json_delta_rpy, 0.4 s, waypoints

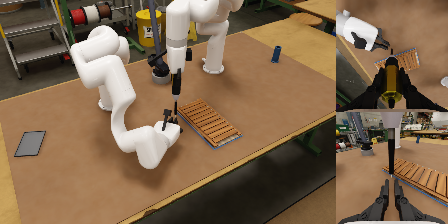R 443 -193 95, -63 75 -18, 77 64 -1, 11. L 417 -162 293, -1 0 -100, -93 36 1, 33. Camera 1214 -668 900, -67 39 -64, 51 86 -1

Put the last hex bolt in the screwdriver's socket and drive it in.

{"right": {"position": {"x": 5.3, "y": -6.6, "z": 0.0}, "rotation": {"roll": 0.0, "pitch": 0.0, "yaw": -0.1}}, "left": {"position": {"x": 0.0, "y": 0.0, "z": 1.2}, "grip": 0.00}}
